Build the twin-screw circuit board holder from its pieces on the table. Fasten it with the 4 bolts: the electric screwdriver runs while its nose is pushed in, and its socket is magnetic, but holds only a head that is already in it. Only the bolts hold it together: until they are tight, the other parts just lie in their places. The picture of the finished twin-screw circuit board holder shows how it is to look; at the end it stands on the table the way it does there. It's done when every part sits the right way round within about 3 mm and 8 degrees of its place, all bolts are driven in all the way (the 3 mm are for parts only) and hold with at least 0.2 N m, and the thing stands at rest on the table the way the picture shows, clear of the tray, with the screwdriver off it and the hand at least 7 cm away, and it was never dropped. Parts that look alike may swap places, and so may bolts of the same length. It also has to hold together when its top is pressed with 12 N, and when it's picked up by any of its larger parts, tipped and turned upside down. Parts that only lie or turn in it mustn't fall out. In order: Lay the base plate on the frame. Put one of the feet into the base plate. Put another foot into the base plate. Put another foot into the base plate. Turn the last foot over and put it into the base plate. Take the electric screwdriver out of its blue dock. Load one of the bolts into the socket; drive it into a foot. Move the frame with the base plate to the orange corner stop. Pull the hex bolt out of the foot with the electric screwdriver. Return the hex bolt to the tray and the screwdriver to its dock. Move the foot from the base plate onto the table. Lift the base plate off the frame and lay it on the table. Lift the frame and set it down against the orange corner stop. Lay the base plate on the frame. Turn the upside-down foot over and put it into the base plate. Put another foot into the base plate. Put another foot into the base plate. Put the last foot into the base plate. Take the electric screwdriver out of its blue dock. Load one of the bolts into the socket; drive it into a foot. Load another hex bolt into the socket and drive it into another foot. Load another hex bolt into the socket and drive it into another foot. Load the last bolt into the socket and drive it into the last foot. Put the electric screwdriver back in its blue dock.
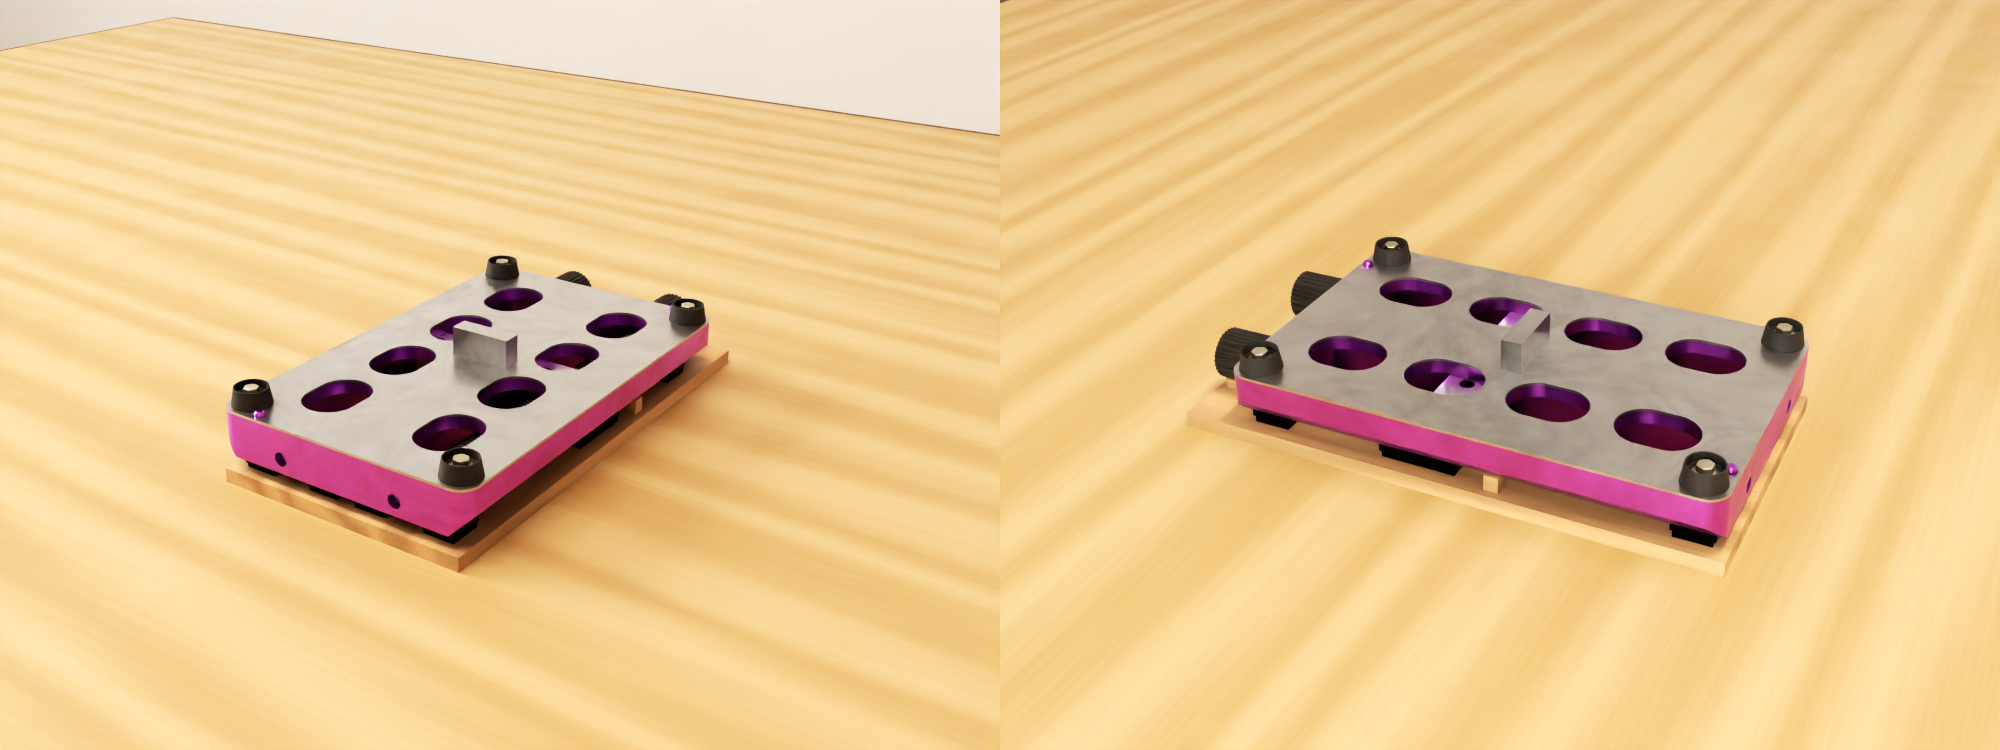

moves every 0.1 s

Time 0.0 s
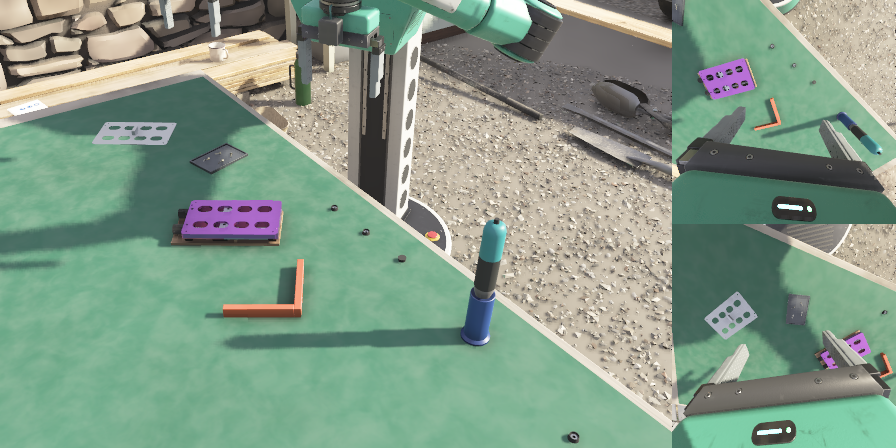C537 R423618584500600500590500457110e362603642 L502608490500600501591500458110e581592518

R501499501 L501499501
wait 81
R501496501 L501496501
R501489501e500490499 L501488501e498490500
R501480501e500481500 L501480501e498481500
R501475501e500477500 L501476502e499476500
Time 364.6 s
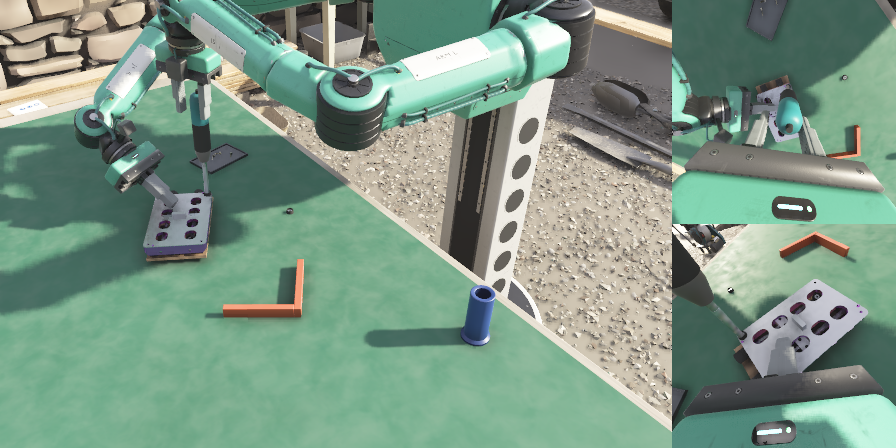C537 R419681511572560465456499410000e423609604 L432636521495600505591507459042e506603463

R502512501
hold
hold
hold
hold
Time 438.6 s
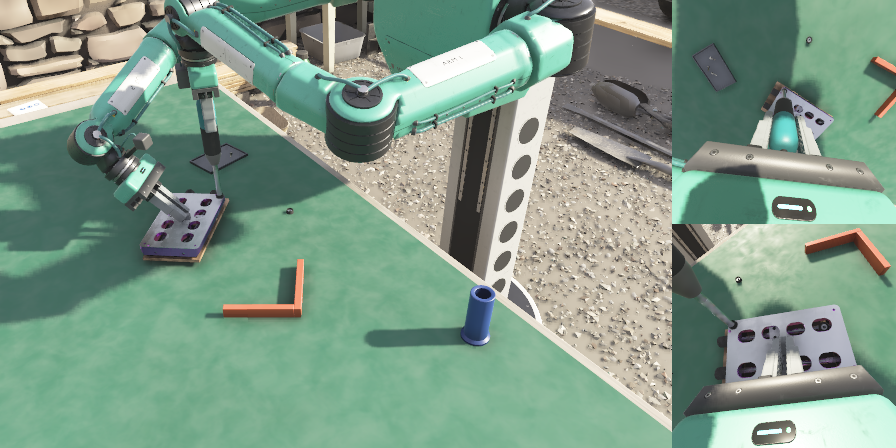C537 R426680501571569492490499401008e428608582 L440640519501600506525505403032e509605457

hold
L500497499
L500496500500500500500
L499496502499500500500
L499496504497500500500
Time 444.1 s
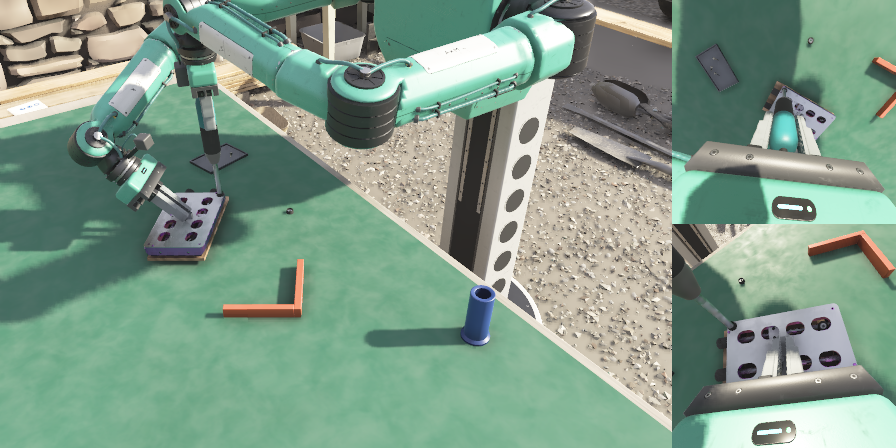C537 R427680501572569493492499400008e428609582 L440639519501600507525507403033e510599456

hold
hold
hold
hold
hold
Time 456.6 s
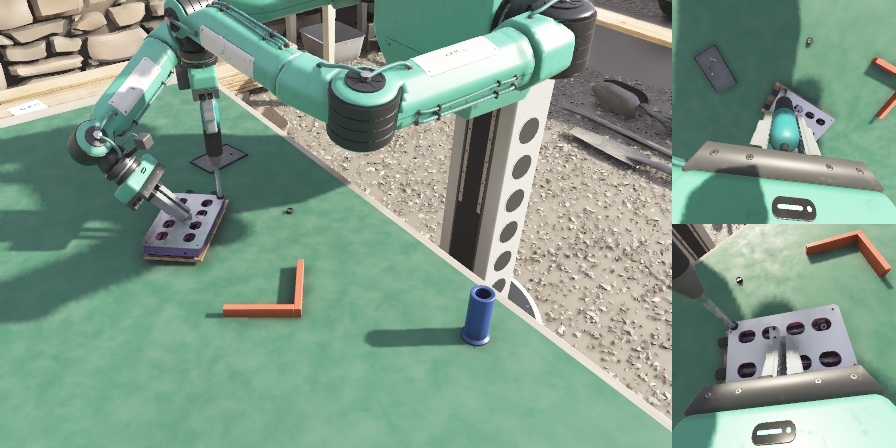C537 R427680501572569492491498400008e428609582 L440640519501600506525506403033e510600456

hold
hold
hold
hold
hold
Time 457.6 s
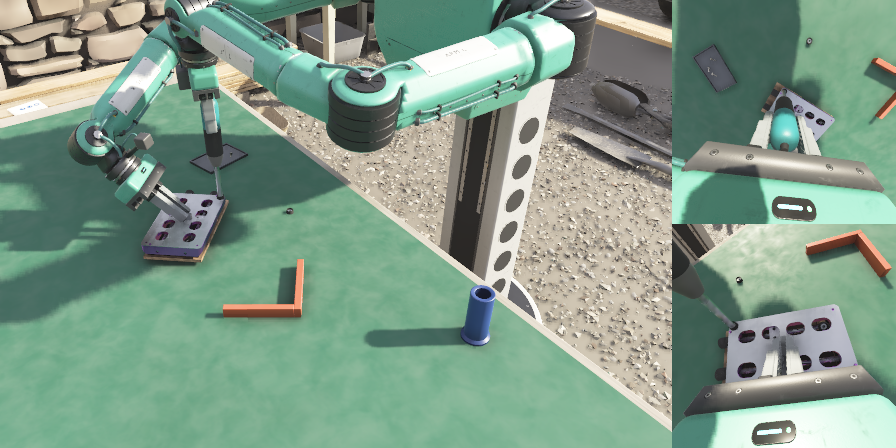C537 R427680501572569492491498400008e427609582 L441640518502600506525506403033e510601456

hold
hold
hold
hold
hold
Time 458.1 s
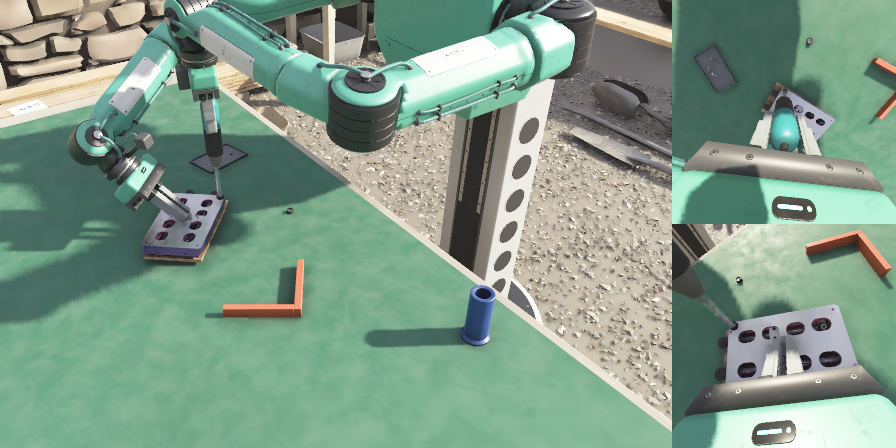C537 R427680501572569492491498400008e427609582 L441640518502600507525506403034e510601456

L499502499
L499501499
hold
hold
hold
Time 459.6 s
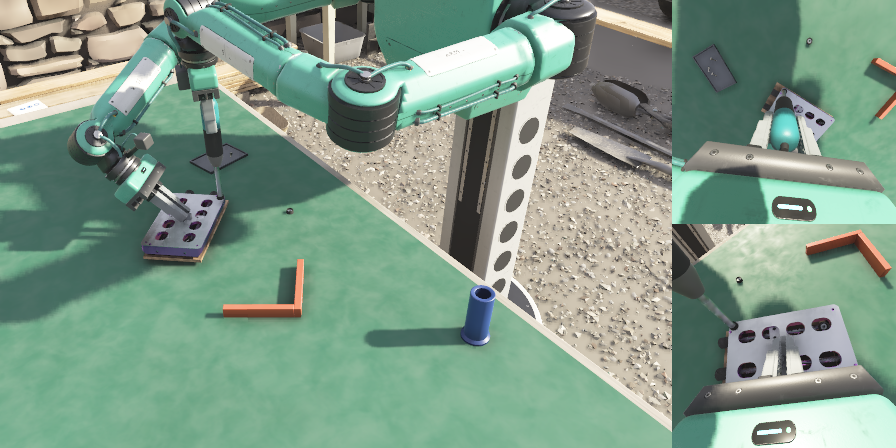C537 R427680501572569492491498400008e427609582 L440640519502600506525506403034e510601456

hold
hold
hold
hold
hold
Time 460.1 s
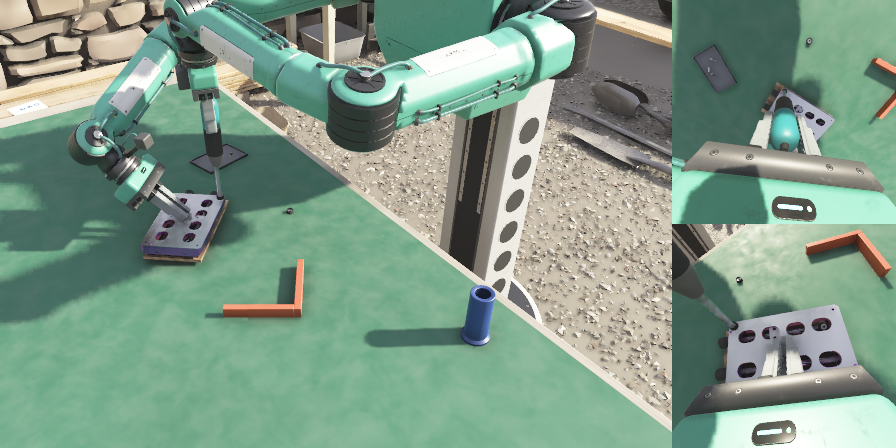C537 R427680501572569492491498400008e427609582 L440640519502600506525506403033e510601456

hold
hold
hold
hold
hold
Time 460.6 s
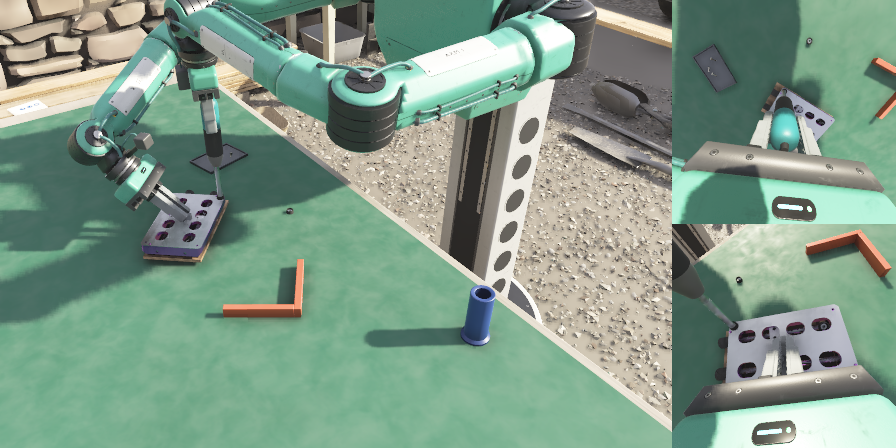C537 R427680501572569492490498400008e427609582 L440640518502600506525506403033e510601456

hold
hold
hold
hold
hold
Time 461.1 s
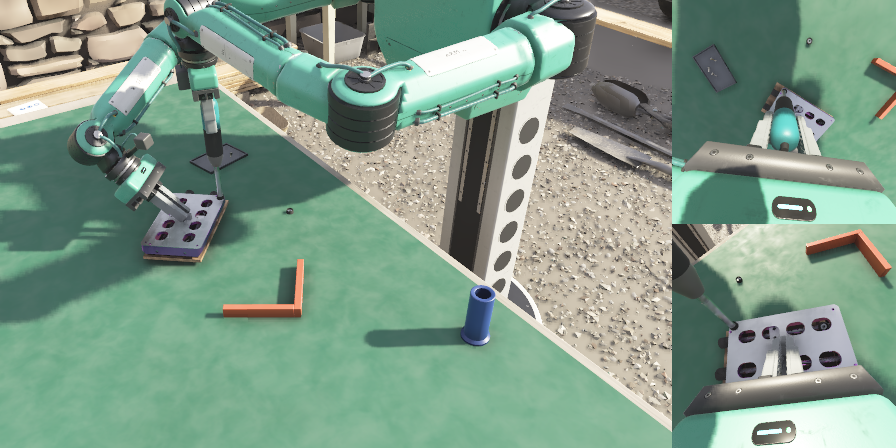C537 R427680501571569492491498400008e427609582 L440640518502600506525506403033e510601456

hold
hold
hold
hold
hold
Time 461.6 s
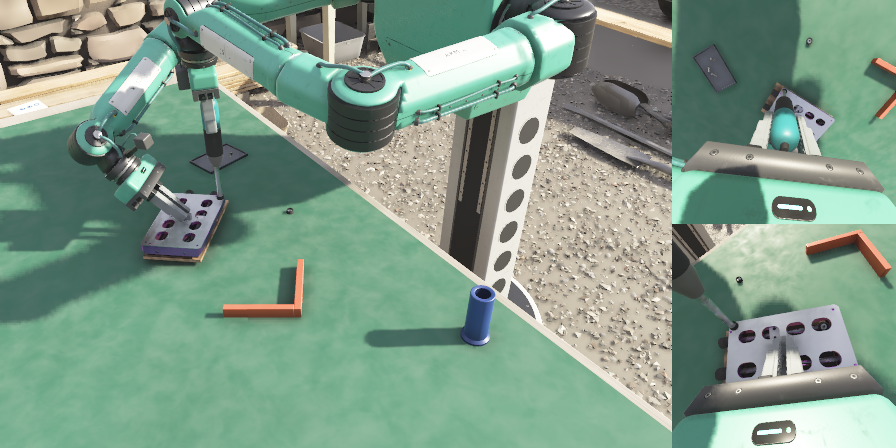C537 R427680501572569492491498400008e427609582 L440640519502600506525506403033e510601456

L499501499
L499500499
hold
hold
hold
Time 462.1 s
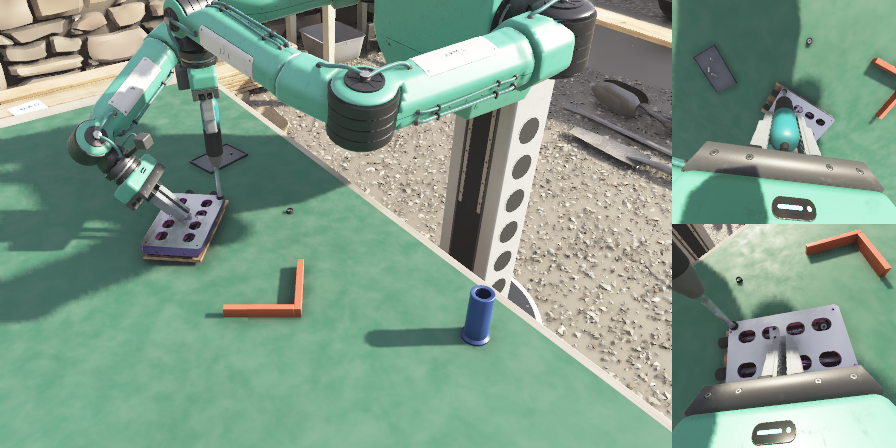C537 R427680501572569492491498400008e427609582 L440640519502600506525506403033e510601456

hold
hold
hold
hold
hold
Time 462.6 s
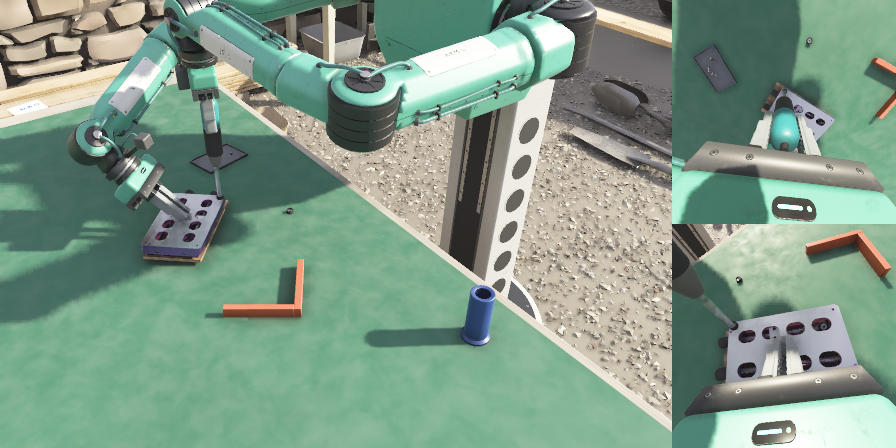C537 R427680501572569492491498400008e427609582 L440640518502600507525506403033e510601456

hold
hold
hold
hold
hold
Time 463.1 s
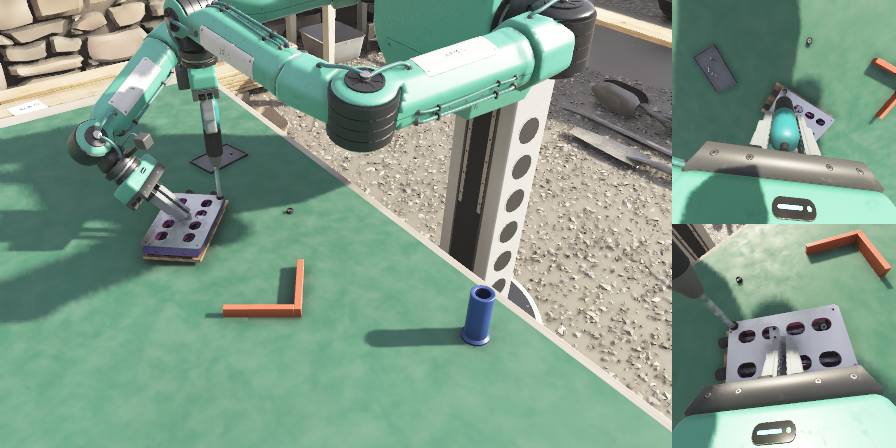C537 R427680501572569492491498400008e427609582 L440640518502600506525506403033e510601456

hold
hold
L500501499
L500500499
hold
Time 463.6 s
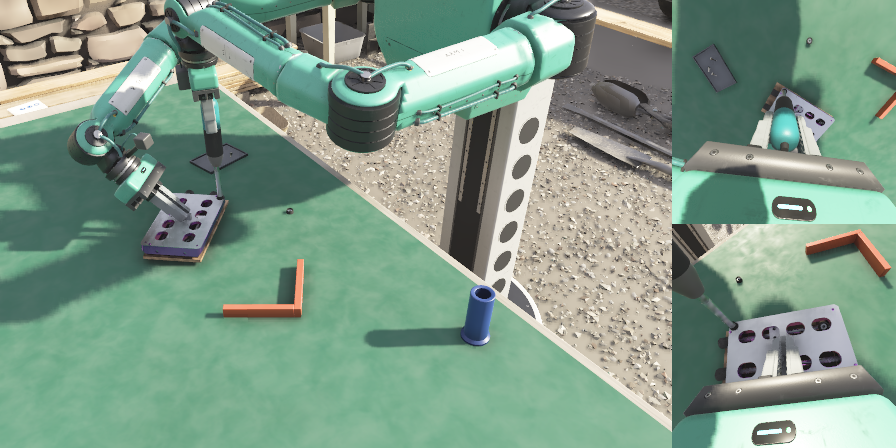C537 R427680501572569492490498400008e427609582 L441640518501600506525506403033e510601456

R503514503
R503509503
R503504504
R503499504
R503496503 L500498499
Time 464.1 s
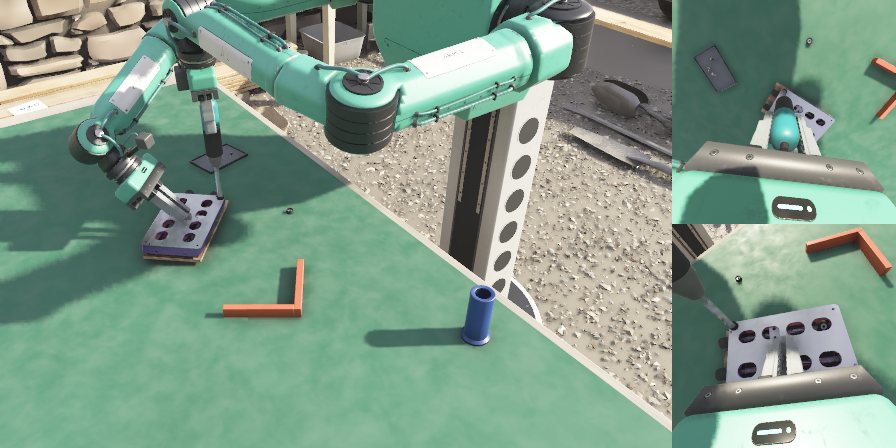C537 R427680501570571492490498400008e427608584 L440641518502600507525506403032e510601456

R503493502 L500495499
R503490502 L501493499
R503487501 L501491499
R503486499 L502490498e499491500
R502486499e501496495 L501491498
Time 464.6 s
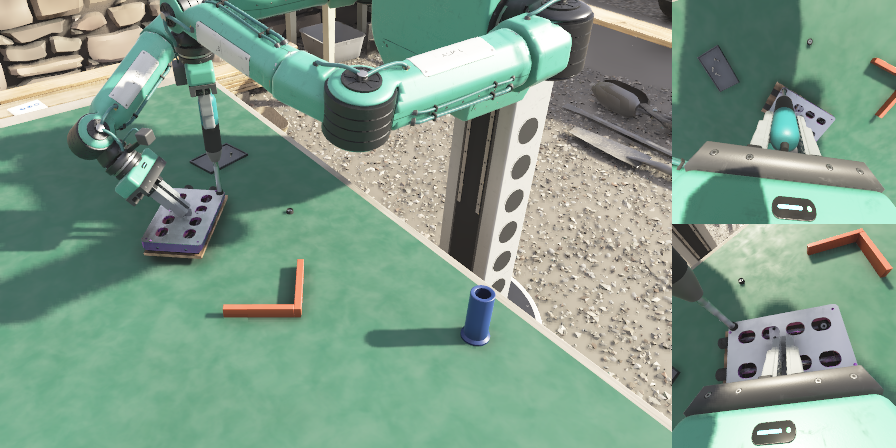C537 R427678502570571494491500400008e426606585 L440637518502600508525507403032e510599455

R503489498 L502494497
R503490498 L502495497
R506496498 L505500497
R507496497 L506499495499499501500
R510496495501499500500 L509498493
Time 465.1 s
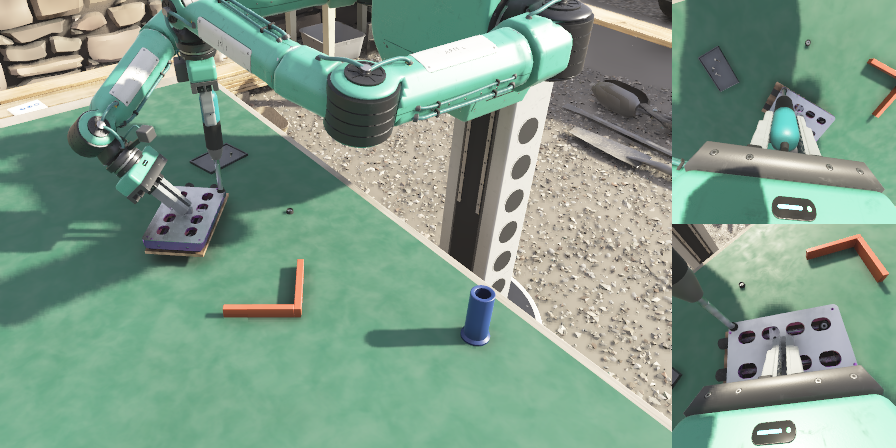C537 R428676501570571494491500400008e426605584 L441636517502600508525508404033e511597454

R513495492 L512498492
R514495491500499500500 L513498491498499501500
R515495490 L514498489
R516495488501499499500 L515498487499499501500
R517495487 L516499486499498502500
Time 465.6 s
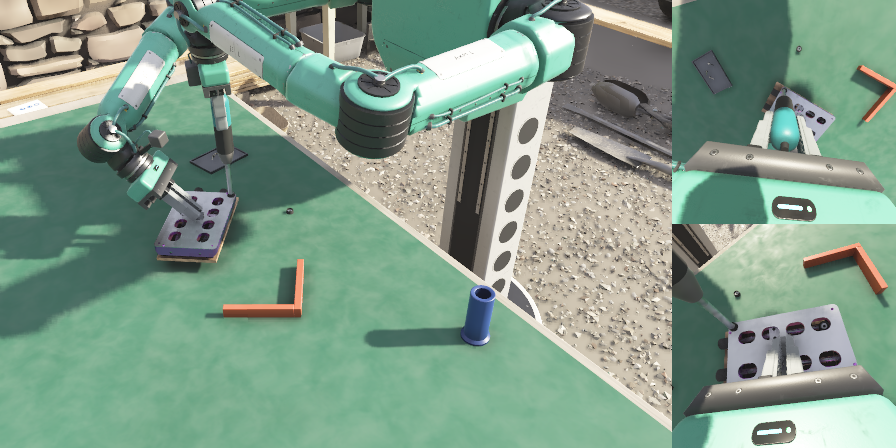C537 R435676495570571495493500400008e427605581 L447636513502600508527508404033e515598448

R519495486501499500500 L518500485
R521496487501499500500 L519498485499499501500
R522496487500498500500 L519498485499499501500
R522496487 L519500485499498501500
R521496486501499499500e508500481 L520501485
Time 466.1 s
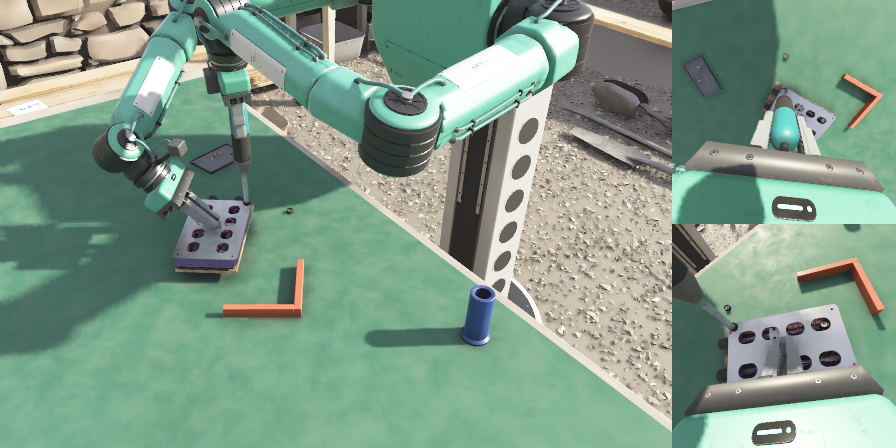C537 R445676488569572497495501400008e429605575 L457636505501600509529508405033e523600439

R521495484501498499500 L520500484499498501500
R521495483 L521499484
R521496484501499500500 L521500484500498501500
R520496486501499500500 L520499485
R519496487 L519498486
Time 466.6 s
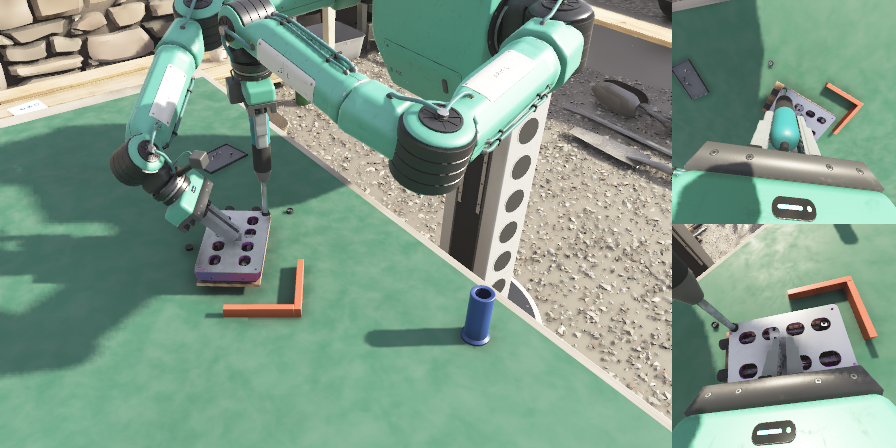C537 R455676480569572500498502400008e433605566 L467636497500600509532509406033e534601430

R518497488501499499500 L518498487499499501500
R515497489 L516498488499498501500
R514497490500499500500 L514498489
R513497492500499500500 L513498491
R511497493 L511497493
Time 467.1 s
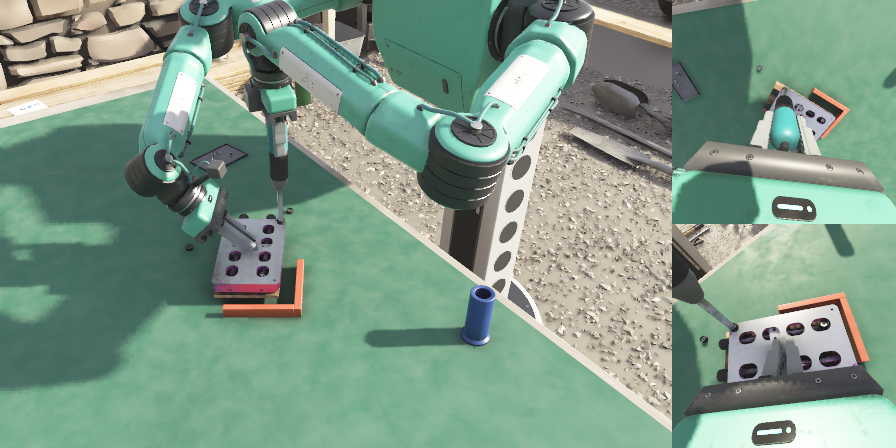C537 R463677473569572502500502400008e437607560 L475637490499600510534509406033e542602424

R508496494 L509497494500499500500
R506496496501499500500 L507497495
R505496499 L506497498
R503497501 L504499500
R501500502 L502502501
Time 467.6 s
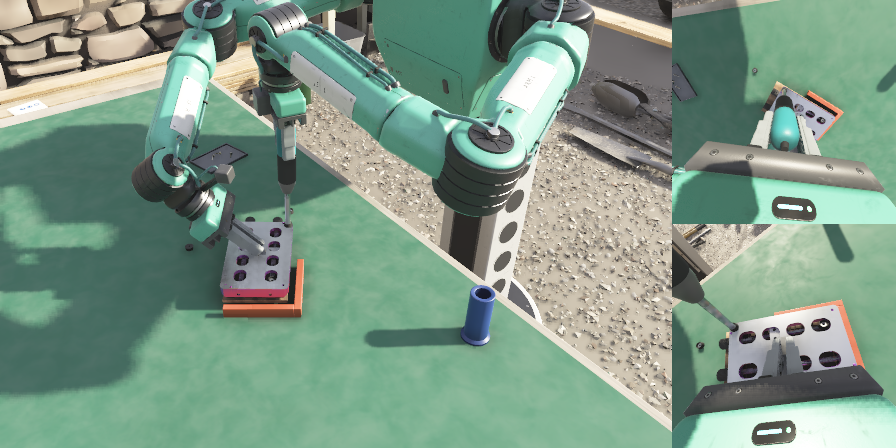C537 R466677471569572503501503400008e439607557 L478636488499599511534510407033e546603422

R500503502 L500504501
R500504502 L500505501
R501503502 L501505501
R501502502500500500500 L501506502
R501501502e503502496 L501504502
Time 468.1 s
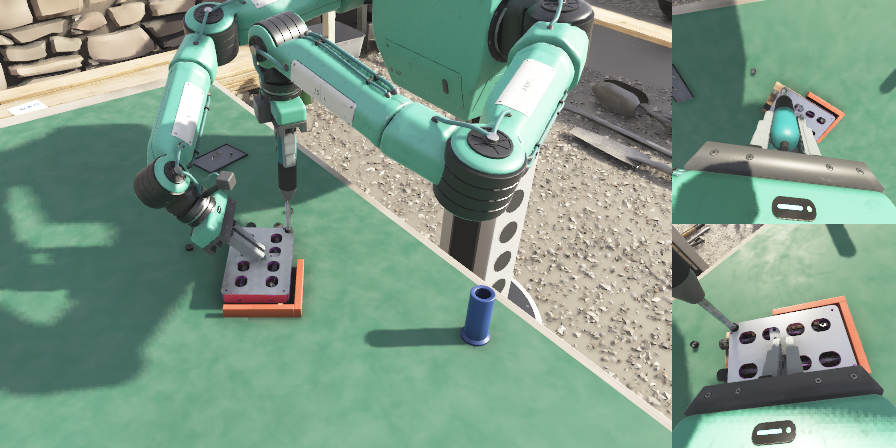C537 R466680471569572503501503400008e440609557 L478640488499599510534510407033e546605422

R500500502 L501503501499500501500
hold
hold
R500499502
hold
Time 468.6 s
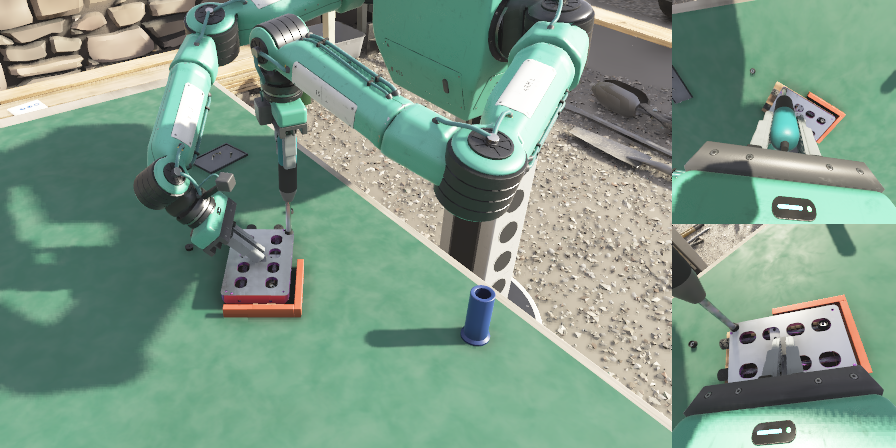C537 R466681471569572502501503400008e440609557 L478641488499599510534510407033e547605422

R501499502 L501501501
L501502501
L501501501
hold
hold
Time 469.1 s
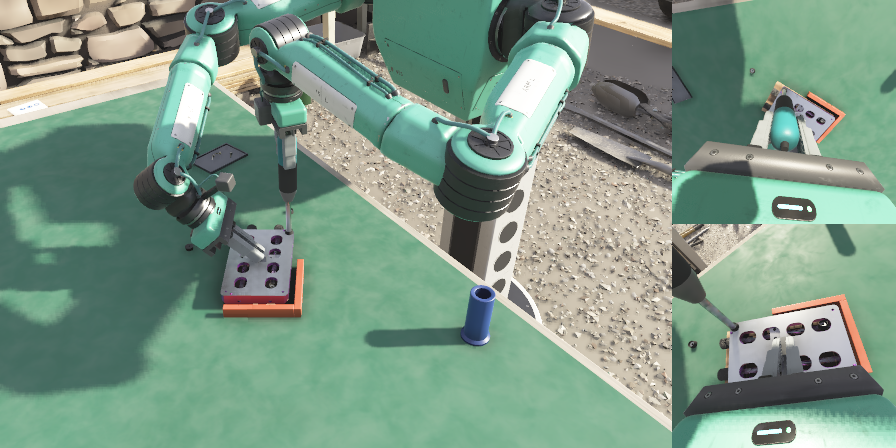C537 R466681471569572502501503400008e440609557 L478641488499599510534510407033e547605422

L501502501
hold
L501500501
hold
hold
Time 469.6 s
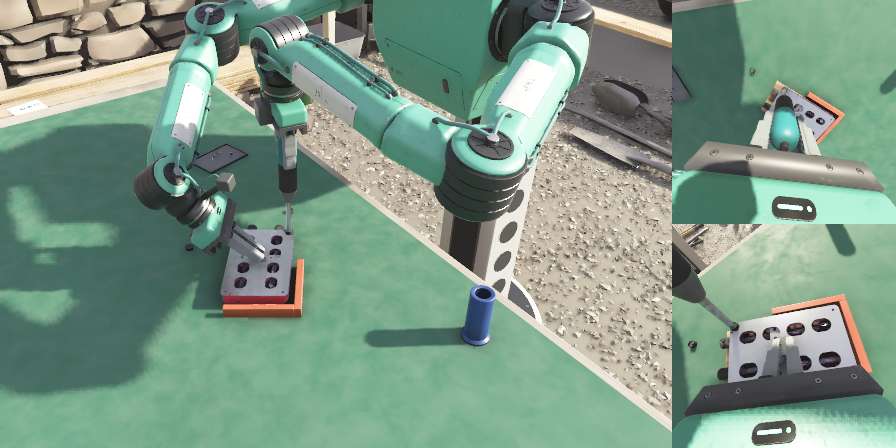C537 R466681471569572502500503400008e440609557 L478641488499600510535510407033e547605422

hold
hold
hold
hold
hold
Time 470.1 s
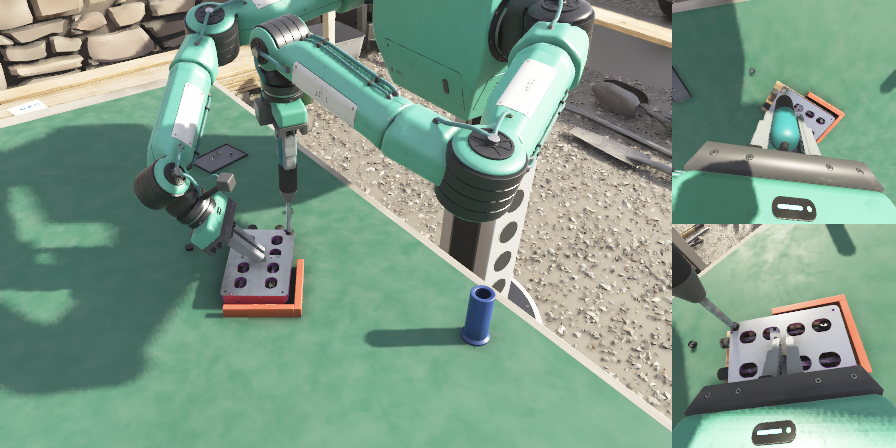C537 R466681471569572502500503400008e440609557 L478641488499600510534509407032e547605422

hold
hold
hold
hold
hold
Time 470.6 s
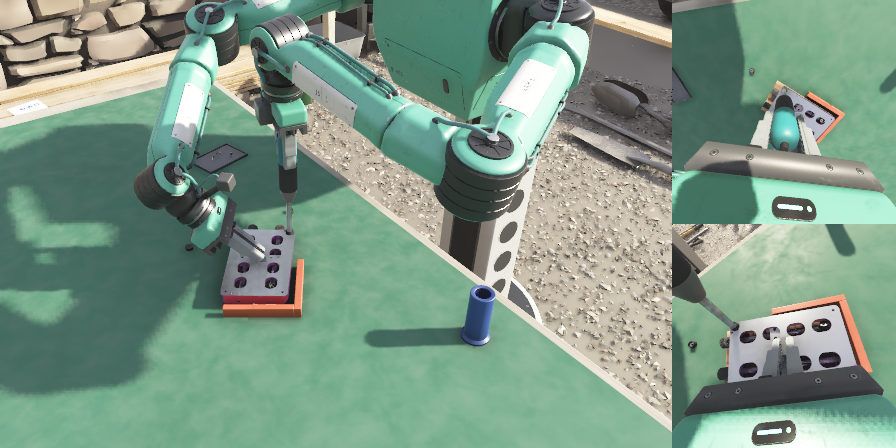C537 R466681471569572502500503400008e440609557 L478641488499600510534509407033e547605422

hold
hold
hold
hold
hold
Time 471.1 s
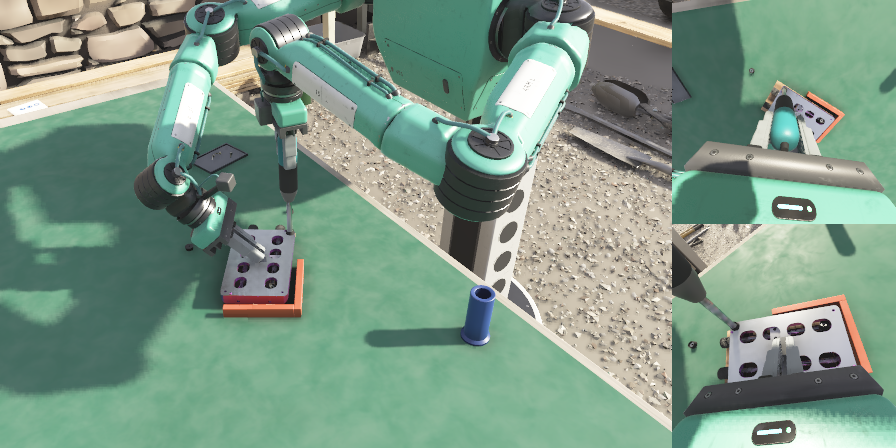C537 R466681471569572502500503400008e440609557 L478641488499600509534509407033e547605422

hold
hold
L500502502
L500501502
hold
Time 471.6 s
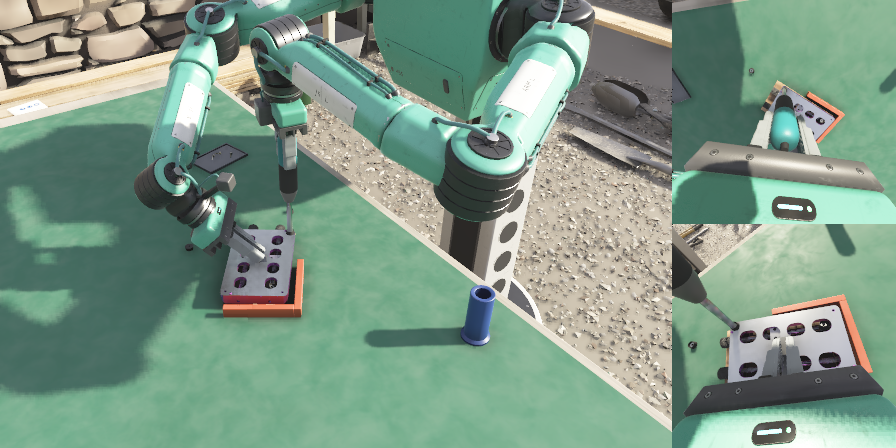C537 R466681471569572502500503400008e440609557 L478641488499600509534509407033e546605422

hold
hold
hold
hold
hold
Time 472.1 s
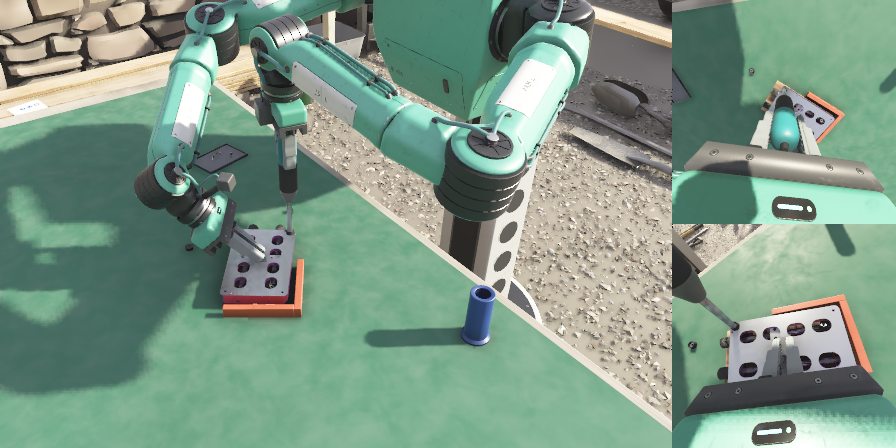C537 R466681471569572502500503400008e440609557 L478641488499600509534509407033e546605422

hold
hold
hold
hold
hold
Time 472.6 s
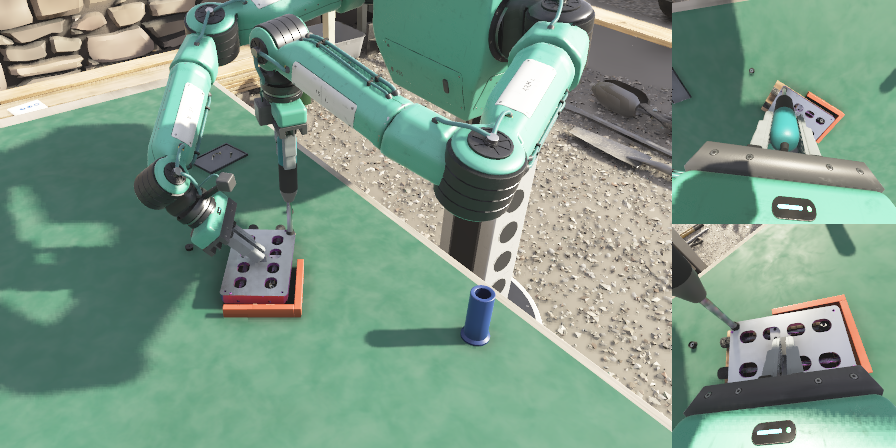C537 R466681471569572502500503400008e440609557 L478641488499600510534509407033e547605422

hold
hold
hold
hold
hold
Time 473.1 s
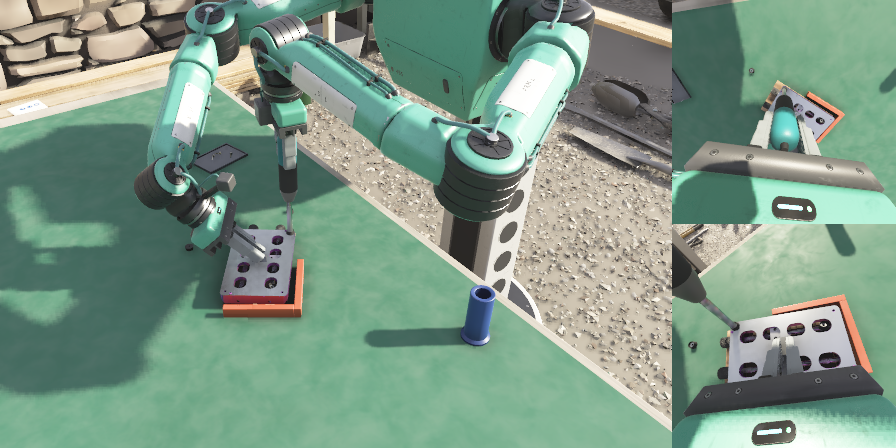C537 R466681471569572502500503400008e440609557 L478641488499600509534509407033e546605422

hold
hold
hold
hold
L501502502
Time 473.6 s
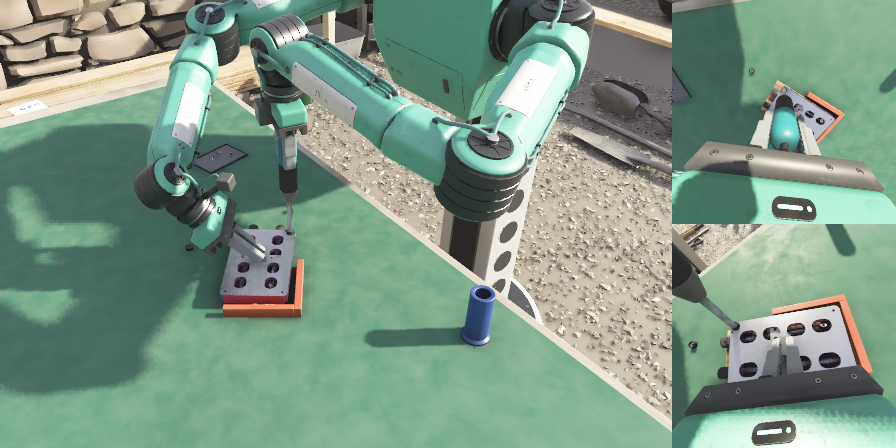C537 R466681471569572502500503400008e440609557 L478641488499600509534509407033e546605422

L501500502
hold
L500500502
L500502502
L500501502
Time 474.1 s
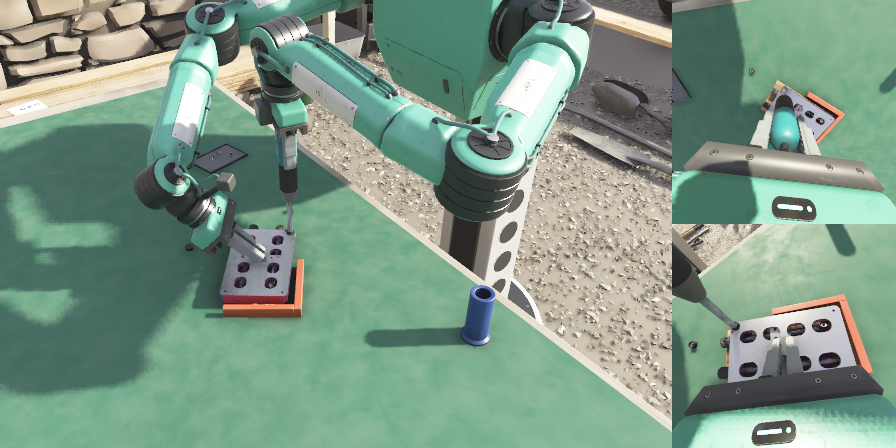C537 R466681471569572502500503400008e440609557 L478641488499600509534509407033e546605422

hold
hold
hold
hold
hold
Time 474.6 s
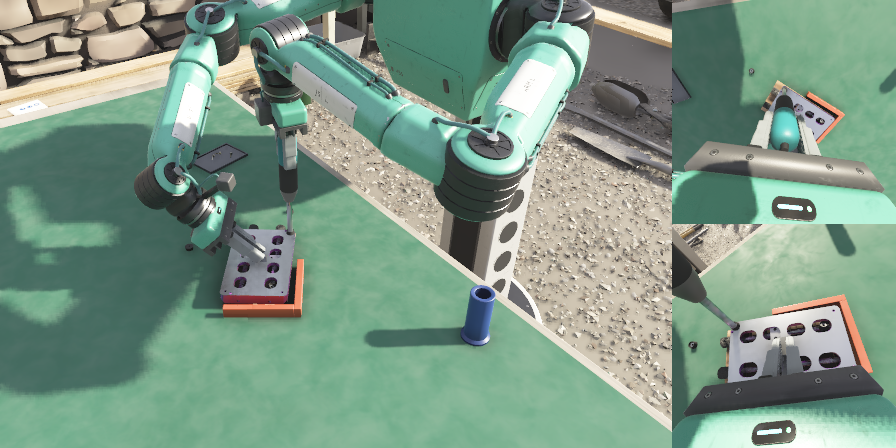C537 R466681471569572502500503400008e440609557 L478641488499600509534509407033e546605422

hold
hold
hold
hold
hold
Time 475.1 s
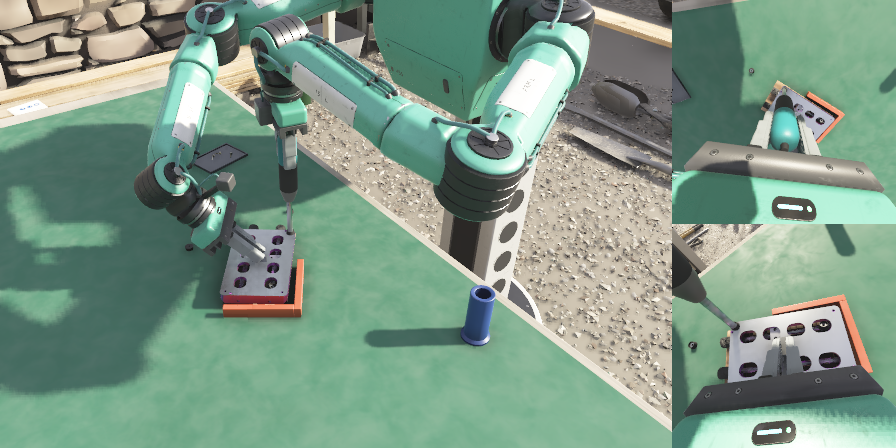C537 R466681471569572502500503400008e440609557 L478641488499600509534509406032e546605422

hold
hold
hold
hold
hold
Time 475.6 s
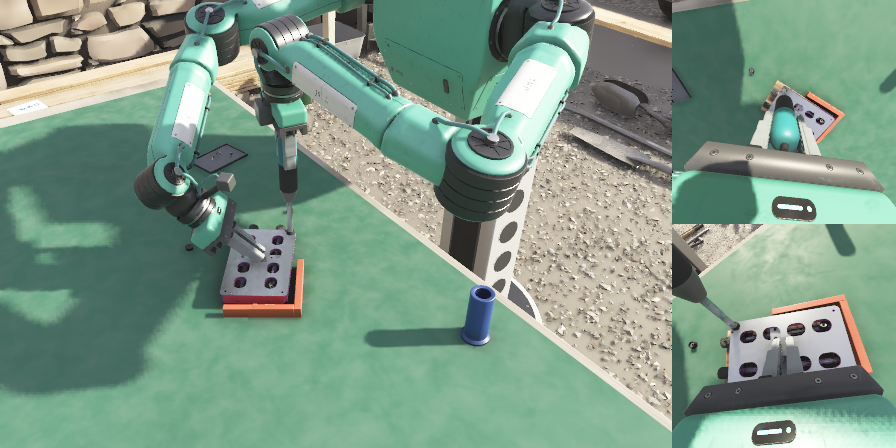C537 R466681471569572502500503400008e440609557 L478641488499600509534509407032e547605422

hold
hold
hold
hold
hold
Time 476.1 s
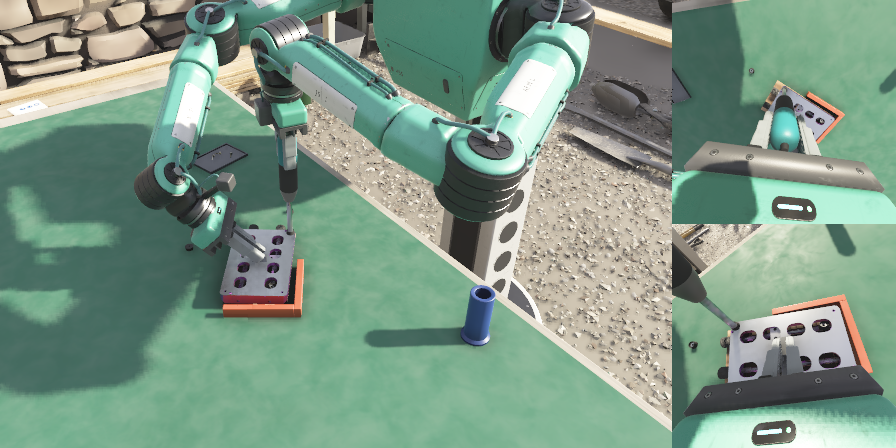C537 R466681471569572502500503400008e440609557 L478641488499600509534509407033e547605422

hold
hold
hold
L500501502
L500500502
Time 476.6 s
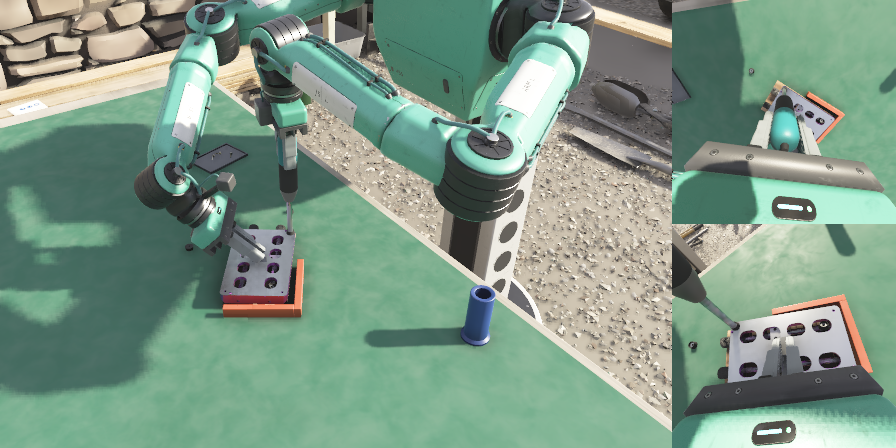C537 R466681471569572502500503400008e440609557 L478641488499600509534509406032e546605422

hold
hold
hold
hold
hold
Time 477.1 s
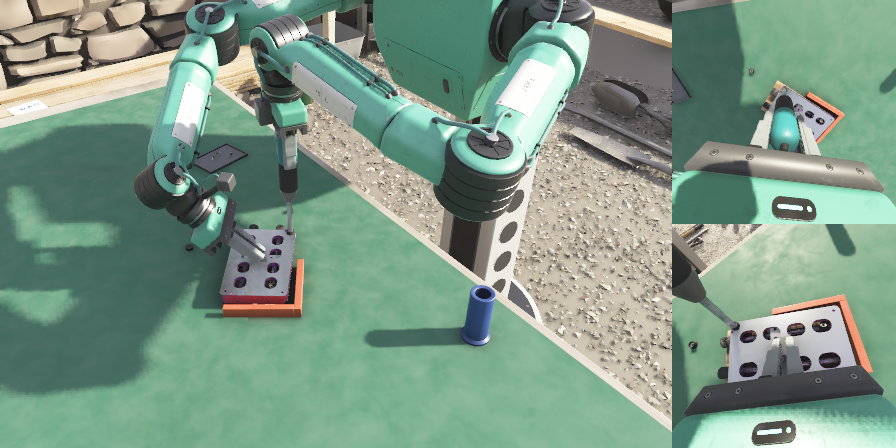C537 R466681471569572502500503400008e440609557 L478641488499600509534509407032e546605422

hold
R501500502500499500518
hold
hold
R500499501
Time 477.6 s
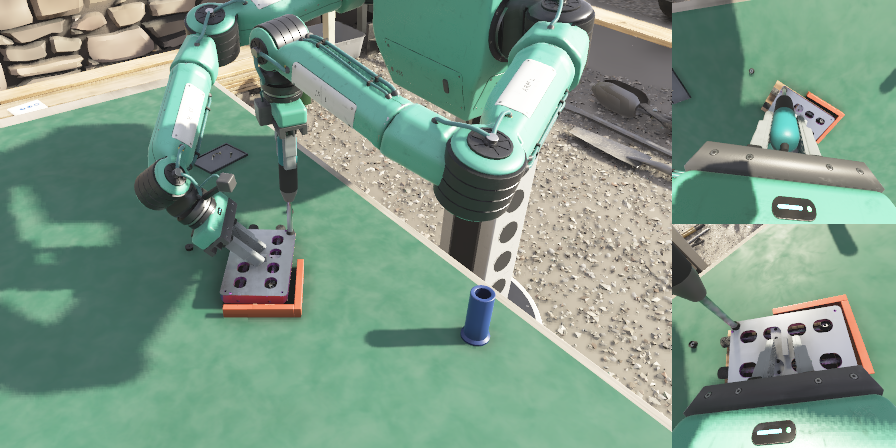C537 R466681471569572503501503400026e440609557 L478641488499600509534509407033e546605422

hold
hold
hold
hold
hold
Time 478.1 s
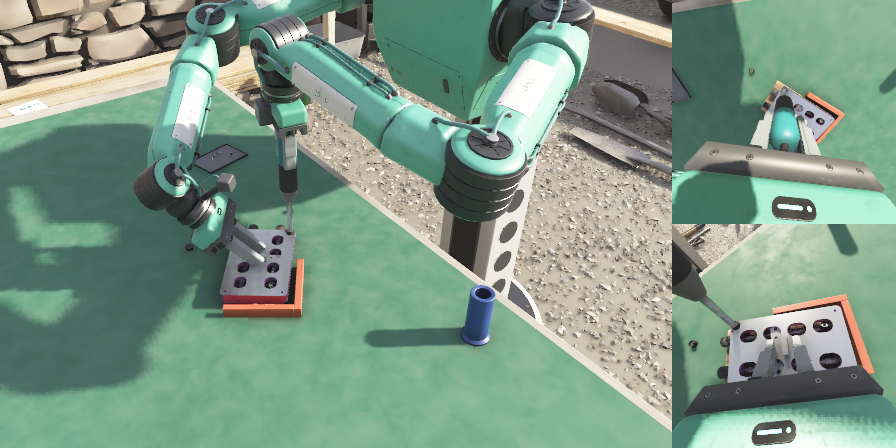C537 R466681471569572503501503400026e440609557 L478641488499600509534509407032e546605422

hold
L500501502
L500500501
hold
hold
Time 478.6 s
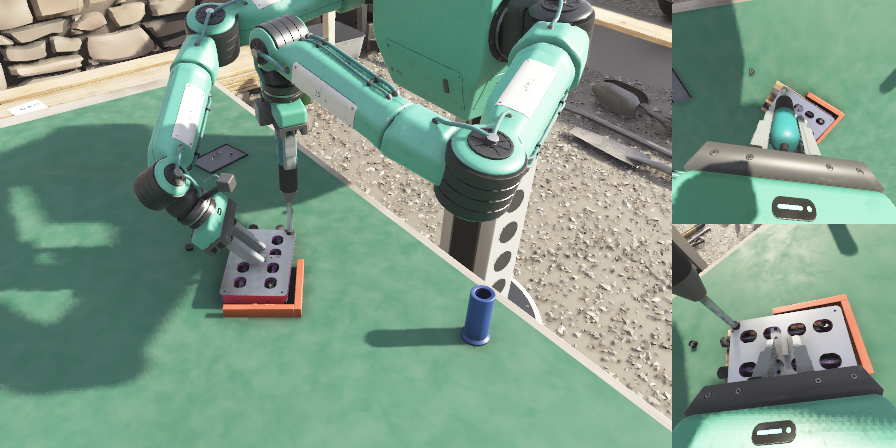C537 R466681471569572503501503400026e440609557 L478641488499600510534509407033e547605422

hold
hold
hold
hold
hold
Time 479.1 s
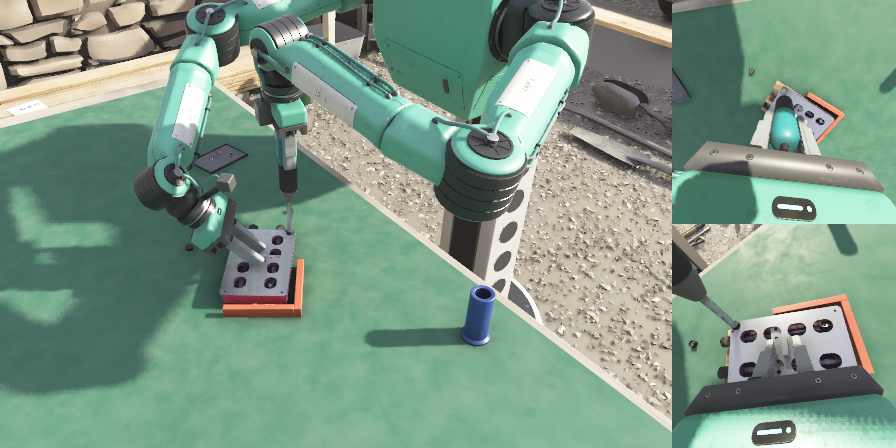C537 R466681471569572503501503400026e440609557 L478641488499600509534509407033e546605422

R500494501
R500487502500500500475
R500484506
R501486510 L500501502
R501491517499501500500 L500500502
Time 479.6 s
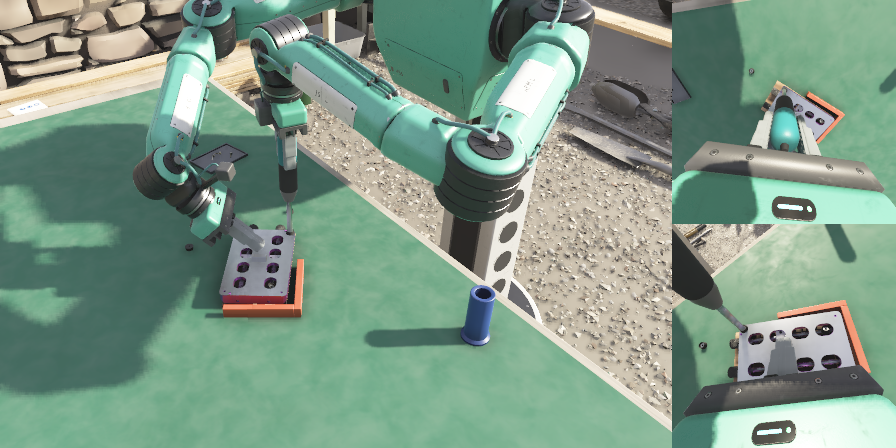C537 R466676473569572503501503400000e438606559 L478641488499600509534509407033e546605422

R501496524498501499500
R500499529499501499500e485496527
R500500529499501499500 Le500499500
R499502527499501499500
R499503525499501499500
